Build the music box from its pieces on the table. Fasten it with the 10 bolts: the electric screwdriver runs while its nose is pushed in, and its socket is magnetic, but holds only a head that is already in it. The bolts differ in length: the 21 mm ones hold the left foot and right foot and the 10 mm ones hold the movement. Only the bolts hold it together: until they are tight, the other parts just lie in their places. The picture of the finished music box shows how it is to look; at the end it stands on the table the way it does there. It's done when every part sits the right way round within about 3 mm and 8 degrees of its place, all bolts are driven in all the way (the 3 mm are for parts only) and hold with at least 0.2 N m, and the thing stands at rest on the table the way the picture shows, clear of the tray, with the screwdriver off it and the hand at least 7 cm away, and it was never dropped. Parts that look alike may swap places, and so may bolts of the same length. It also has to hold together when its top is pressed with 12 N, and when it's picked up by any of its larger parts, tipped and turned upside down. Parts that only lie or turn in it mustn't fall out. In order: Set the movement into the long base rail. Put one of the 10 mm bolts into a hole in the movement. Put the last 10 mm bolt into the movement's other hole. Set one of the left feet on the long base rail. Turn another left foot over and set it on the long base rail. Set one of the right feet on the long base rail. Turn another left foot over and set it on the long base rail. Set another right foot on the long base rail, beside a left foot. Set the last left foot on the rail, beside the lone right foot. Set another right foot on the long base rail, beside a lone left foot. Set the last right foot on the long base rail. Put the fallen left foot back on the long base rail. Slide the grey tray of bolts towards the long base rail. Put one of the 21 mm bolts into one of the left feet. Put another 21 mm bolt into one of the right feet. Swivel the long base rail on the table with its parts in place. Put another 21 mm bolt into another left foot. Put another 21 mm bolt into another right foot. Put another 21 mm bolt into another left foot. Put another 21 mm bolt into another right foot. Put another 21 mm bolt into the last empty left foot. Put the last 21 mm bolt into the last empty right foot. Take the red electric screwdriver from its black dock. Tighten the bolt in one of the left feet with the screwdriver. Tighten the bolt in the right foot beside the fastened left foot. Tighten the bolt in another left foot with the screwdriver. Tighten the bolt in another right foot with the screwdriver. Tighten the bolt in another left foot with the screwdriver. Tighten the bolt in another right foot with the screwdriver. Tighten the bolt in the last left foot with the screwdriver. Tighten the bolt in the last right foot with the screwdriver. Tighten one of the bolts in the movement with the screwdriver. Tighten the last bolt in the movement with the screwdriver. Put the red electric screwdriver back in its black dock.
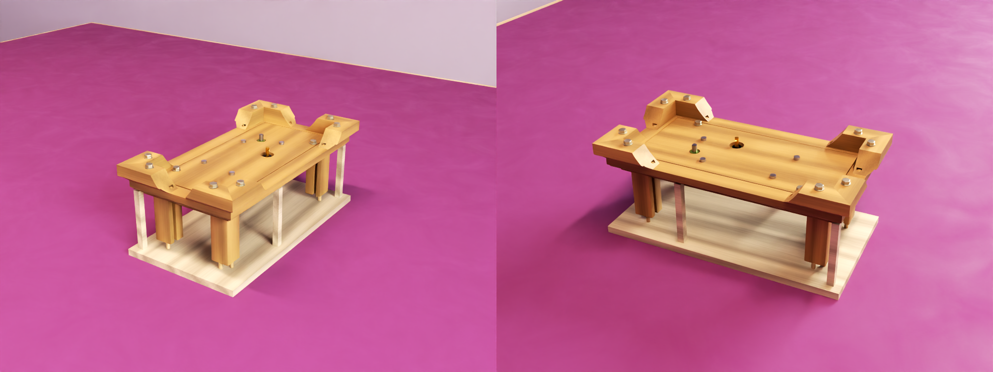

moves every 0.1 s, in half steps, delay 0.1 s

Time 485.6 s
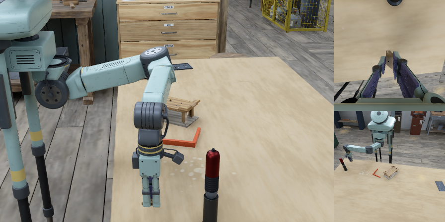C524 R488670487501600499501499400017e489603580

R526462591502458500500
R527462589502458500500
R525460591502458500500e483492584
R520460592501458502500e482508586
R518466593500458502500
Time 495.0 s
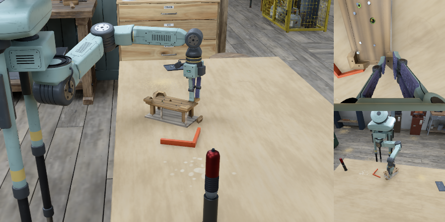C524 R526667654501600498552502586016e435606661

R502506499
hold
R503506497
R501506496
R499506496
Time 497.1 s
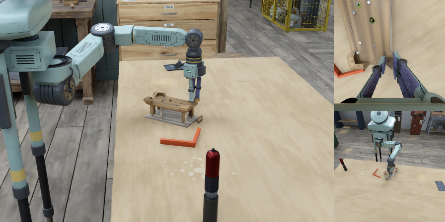C524 R526667654501600497552502586016e435606661

R498486501
R498492501
hold
R500500500
hold
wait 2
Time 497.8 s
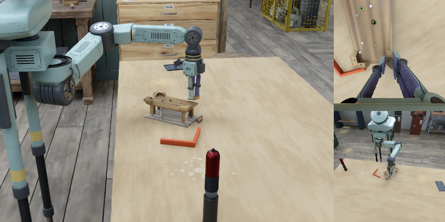C524 R525665654501600497552502586016e434605661

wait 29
R502500500501500502500
R501500502504500507500
R503504503504500507500
R502510500503500505500
R502514499
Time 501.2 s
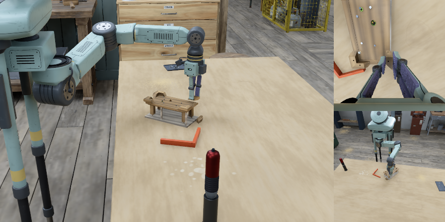C524 R526666654497600500551502586016e437605660

R501514496
R501510496
R500508498
R500510498
hold
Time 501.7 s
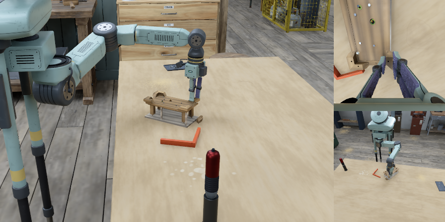C524 R526667654496600500552502586017e438605660

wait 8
R500508500
hold
R502508500
R502508499
R503508497
R501506496
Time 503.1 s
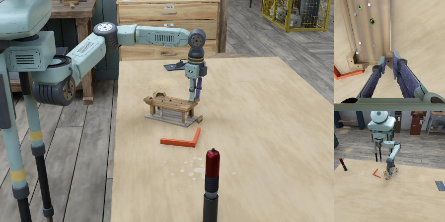C524 R526667654496600500551502586016e438605660

hold
R498502500
hold
R498504500
hold
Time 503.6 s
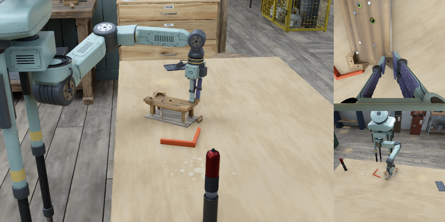C524 R526668653497600500552502586016e438605660

R500504500
hold
hold
hold
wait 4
R500504500500500500515
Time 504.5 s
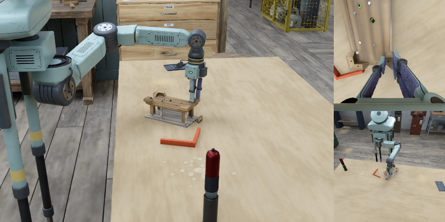C524 R526668653497600500552502586016e438606660

R500504500500500500508
hold
hold
hold
hold
R500498500
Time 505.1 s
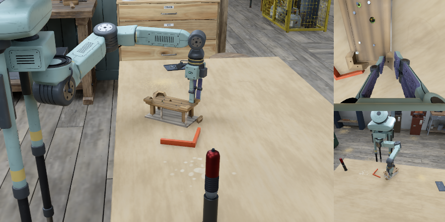C524 R526668653497600500552502586025e438606660

R500488500
R500478502
R500472500
R500474500
R502484499
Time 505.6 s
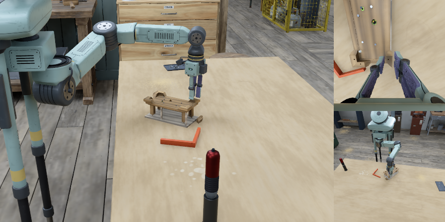C524 R526663653497600500552502586025e438603659

R500494500
R500500500
hold
hold
R500500500
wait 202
R500496500
R500486500e500502500
R500474500498504500539
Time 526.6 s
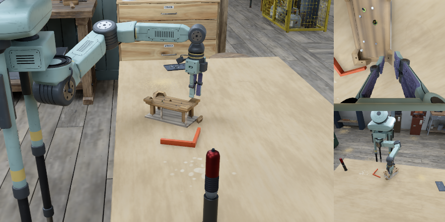C524 R526662653497600500552502586025e438603659

R503470497497524497500
R506472491495544495500
R510484486492558492500
R510496486490564491500
R512502486491566494500
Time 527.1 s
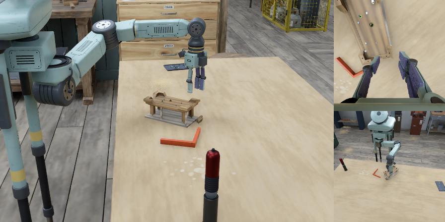C524 R527656651500600496576503565058e437604660

R512502486491566494500
R514500487489564493500
R511500488489564493500
R511500488489564495500
R512500486490564498500
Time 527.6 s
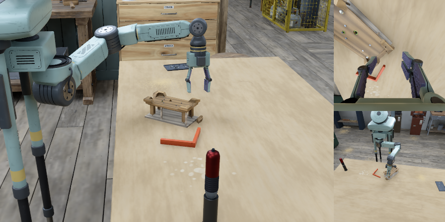C524 R530656648501599486599501511064e441610659

R512500486490566499500
R511500488488564499500
R511502488487564501500
R509502488489564501500e542496473
R510502486491564504500e544478466
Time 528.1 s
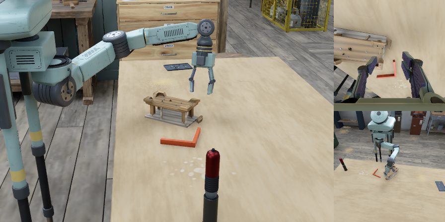C524 R533656645490597478589498454064e452612654

R511500488491564504500
R511500488490564506500e553482454
R511502490490566506500
R511498490492566506500e553484445
R509500490494566509500
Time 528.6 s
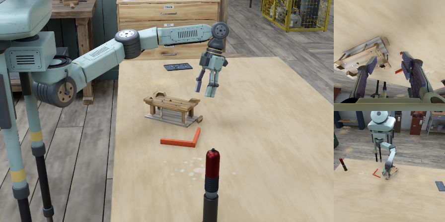C524 R536656642473594480548495412064e465608642

R509500490495564511500e550488440
R509502490497564512500e547482436
R511500490498564510500e542476432
R511502490498564510500e536486439
R511508490499566512500
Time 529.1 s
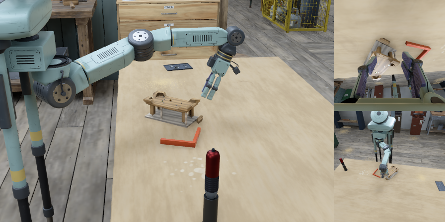C524 R538657639457590497493493400064e476605626

R509520490499564512500
R509544490498552510500
R508564492498540508500
R503574497
R500568498500506500500
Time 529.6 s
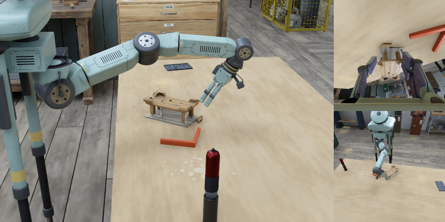C524 R541667637452586517450489414064e480609622

R500552502
R502536500
R502518500
hold
R500500500
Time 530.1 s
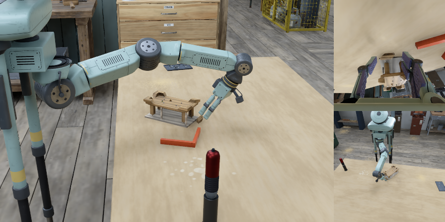C524 R541677637452586518449489415064e480613623

hold
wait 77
R500500500500500500497
R495504505502500499500
R485508511507502496500
R478512515510502494500
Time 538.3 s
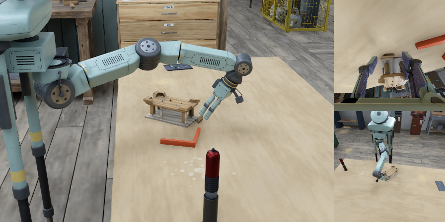C524 R540678638453586519449491415061e478611626

R475514516512502493500
R476520514510502494500
R479520511
R485518509502500499500
R492514508
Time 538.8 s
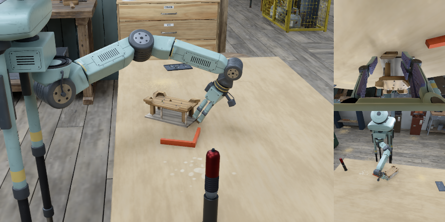C524 R534682641458587526447500415061e472606632

R493512504500500500500
R495510503
R496506501
R498502501
hold
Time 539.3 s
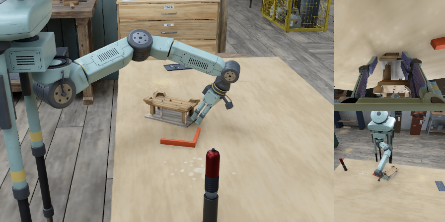C524 R533684642458587527447500415061e472607634

R500500500500500500484
hold
hold
hold
hold
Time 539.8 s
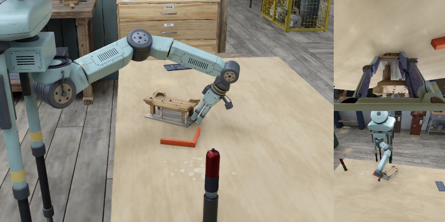C524 R533684642458587527447500415049e472607634

hold
R500500500500500500495
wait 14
R504498499
R507494496
R515494489
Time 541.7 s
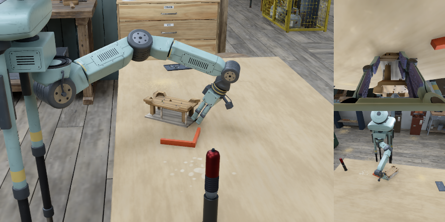C524 R533684642458587527447500415048e472607633

R522494485
R529498483500506500500
R531500483500512500500
R529500483500522500500
R529500485500530500500
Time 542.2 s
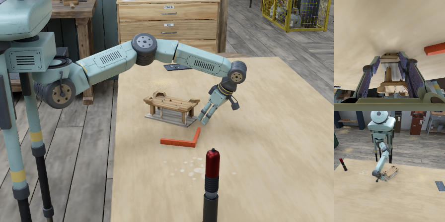C524 R540683638460587530440500420048e477609627

R528500486502536500500
R529500485500538500500
R529500485500536498500e505484487
R526500488500532498500
R517502492500522500500
